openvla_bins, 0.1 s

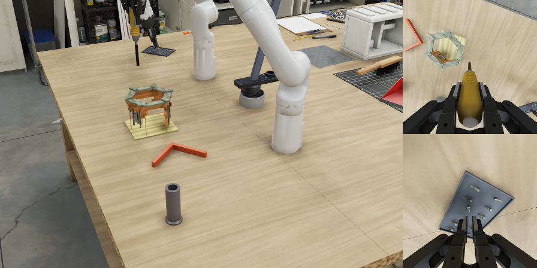R -235 -464 2301, 25 82 51, -8 -51 85, 8. L -233 -403 1564, 0 85 52, -66 -39 64, 30. Camera 827, 0 -86 -51

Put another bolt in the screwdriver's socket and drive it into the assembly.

128 131 130 128 123 125 27 128 128 128 128 128 128 0
